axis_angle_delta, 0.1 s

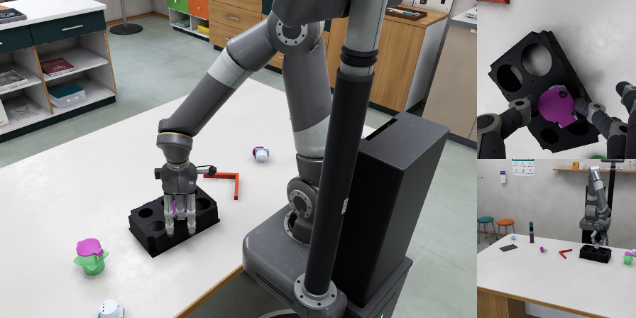R 432 130 122, 18 -12 -98, -74 64 -22, 49, tips 0 -38 176, 30 95 176, 0 35 178, -30 94 176. Base. Camera -322 659 915, 58 -59 -57, -71 -71 1

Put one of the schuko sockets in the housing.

position: 0.1 -0.2 -0.2; rotation: 0.63 0.77 0.00 4.0; gripper: 3.4; thumb: 0.0 1.4 -0.3; index: 0.0 0.1 0.0; middle: 0.0 -2.1 -0.6; ring: 0.0 0.1 0.0
base: 0.0 0.0 0.0
